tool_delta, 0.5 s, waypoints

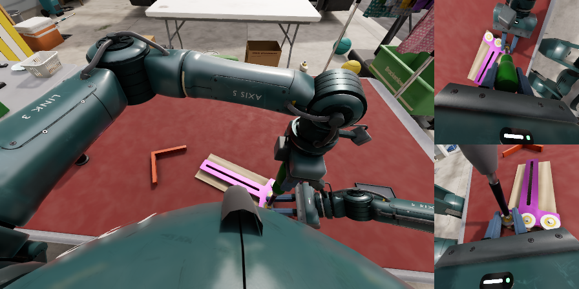R 158 523 192, -87 46 16, 18 0 98, 25. L 152 353 193, 0 100 1, -18 1 -98, 37. Base. Camera 1323, 0 78 63, 100 0 0

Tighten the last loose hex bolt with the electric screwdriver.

R495499501500498500500 L500500503499499500477 B500500500
